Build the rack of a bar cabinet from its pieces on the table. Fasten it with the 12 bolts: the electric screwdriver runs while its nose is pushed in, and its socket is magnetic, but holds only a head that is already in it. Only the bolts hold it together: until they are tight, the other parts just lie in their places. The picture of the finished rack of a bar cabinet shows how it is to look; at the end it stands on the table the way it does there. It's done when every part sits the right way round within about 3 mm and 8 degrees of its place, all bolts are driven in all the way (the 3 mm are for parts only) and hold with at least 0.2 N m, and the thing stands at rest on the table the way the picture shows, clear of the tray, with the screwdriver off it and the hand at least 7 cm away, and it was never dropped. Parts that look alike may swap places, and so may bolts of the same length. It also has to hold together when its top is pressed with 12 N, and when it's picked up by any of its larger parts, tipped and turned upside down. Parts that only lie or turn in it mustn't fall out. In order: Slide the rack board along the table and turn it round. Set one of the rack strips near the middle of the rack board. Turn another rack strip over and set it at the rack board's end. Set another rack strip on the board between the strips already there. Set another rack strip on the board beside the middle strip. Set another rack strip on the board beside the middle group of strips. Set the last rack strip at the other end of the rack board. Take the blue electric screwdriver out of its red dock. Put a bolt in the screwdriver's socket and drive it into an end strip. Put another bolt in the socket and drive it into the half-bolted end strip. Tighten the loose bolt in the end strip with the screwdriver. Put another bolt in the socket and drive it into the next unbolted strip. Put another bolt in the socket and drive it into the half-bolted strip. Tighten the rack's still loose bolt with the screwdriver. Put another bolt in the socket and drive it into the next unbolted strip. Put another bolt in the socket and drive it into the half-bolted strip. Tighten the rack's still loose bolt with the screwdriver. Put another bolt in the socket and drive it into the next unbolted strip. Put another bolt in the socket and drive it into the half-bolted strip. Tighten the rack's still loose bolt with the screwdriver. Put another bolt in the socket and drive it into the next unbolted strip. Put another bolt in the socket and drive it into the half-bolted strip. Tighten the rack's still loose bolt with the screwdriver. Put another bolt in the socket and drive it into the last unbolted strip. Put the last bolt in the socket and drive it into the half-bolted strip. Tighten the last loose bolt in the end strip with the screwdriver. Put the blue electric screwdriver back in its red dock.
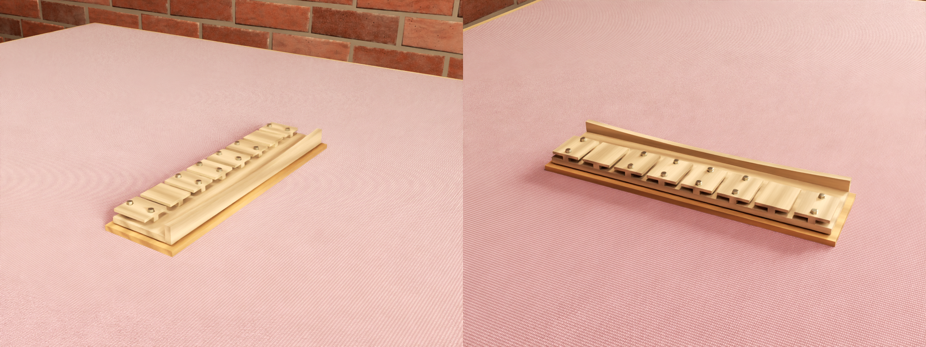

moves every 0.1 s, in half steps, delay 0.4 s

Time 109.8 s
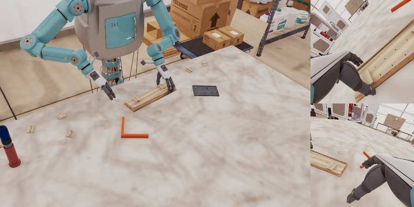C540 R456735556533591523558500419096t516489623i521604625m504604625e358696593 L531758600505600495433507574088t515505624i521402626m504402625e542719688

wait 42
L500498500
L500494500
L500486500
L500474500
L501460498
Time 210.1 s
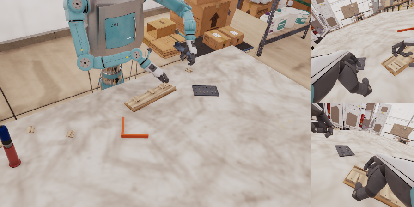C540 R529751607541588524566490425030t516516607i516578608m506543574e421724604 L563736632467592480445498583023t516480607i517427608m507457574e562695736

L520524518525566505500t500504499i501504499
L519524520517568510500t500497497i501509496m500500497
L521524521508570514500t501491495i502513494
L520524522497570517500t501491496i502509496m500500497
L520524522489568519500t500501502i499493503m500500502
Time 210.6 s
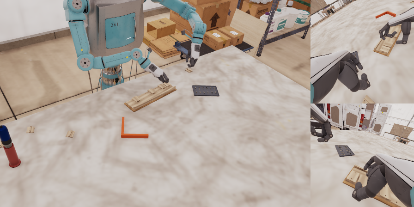C540 R529751607541588524566490425030t516516607i516578608m506543574e421724604 L567741637469593518483477596007t517469607i518437608m507457574e567693725

L520526525484566521500i498489505
L522526526479558521500i498491504
L523526529476548519500m499500502
L523524529481534514500
L521522523486522508500
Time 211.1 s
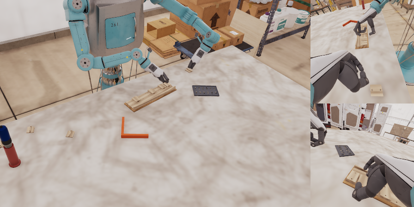C540 R529751607541588524566490425030t516516607i516578608m506543574e421724604 L572747644473589536546479586000t518465604i519444605m507457572e569695711

L515518518494512503500
L511512513
L505506507
hold
hold
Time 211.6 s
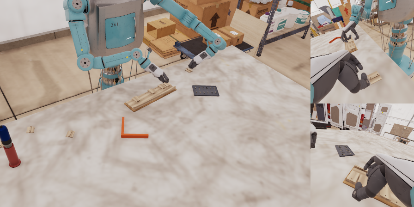C540 R529751607541588524566490425030t516516607i516578608m506543574e421724604 L578753650472591530574501568005t518468606i518438608m506457574e568697703

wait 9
L500502500
L496506503
L490510506
L483516514
L479524518
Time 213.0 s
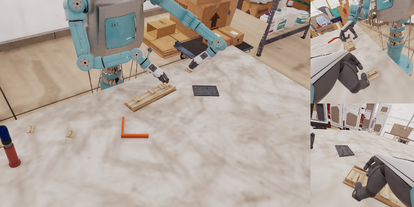C540 R529751607541588524566490425030t516516607i516578608m506543574e421724604 L579754652473591530574500567005t518468606i518438608m506457574e568697703

L481528517
L483526514
L491522509
L495518504
L497512501
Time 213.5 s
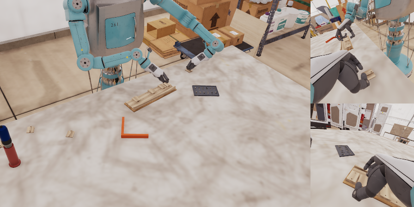C540 R529751607541588524566490425030t516516607i516578608m506543574e421724604 L575759654473591530574500567005t518468606i518438608m506457574e567699706

L500506500
L500502500
hold
hold
hold
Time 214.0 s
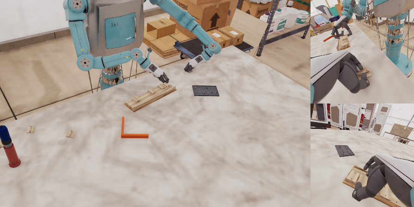C540 R529751607541588524566490425030t516516607i516578608m506543574e421724604 L573764656473591530574500567005t518468606i518438608m506457574e565701708

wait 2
Lt500498500i500502500
Lt500495500i500505500
hold
Li501505500
Li501505500
Lt500499500i501505500
Lt500499500i500505500
Lt500502499i500501499
